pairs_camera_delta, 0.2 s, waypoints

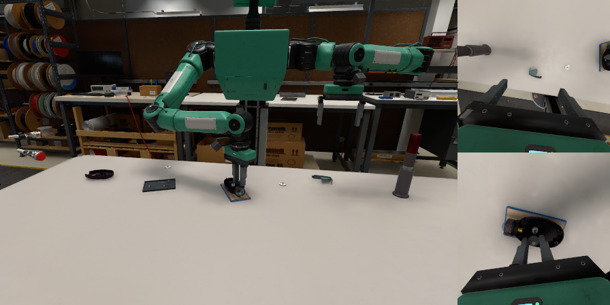R 37 100 855, 0 95 31, -66 -23 71, 23. L 370 -104 819, 0 95 32, -99 -6 16, 110. Base. Camera 1170, 0 -95 -33

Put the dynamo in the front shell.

R: position x=+0 y=+0 z=+1 rotation rx=+0.1 ry=-0.7 rz=-0.2 grip=-23 | L: position x=+0 y=+0 z=+0 | base forward=+0 left=+0 turn_left=+0.0
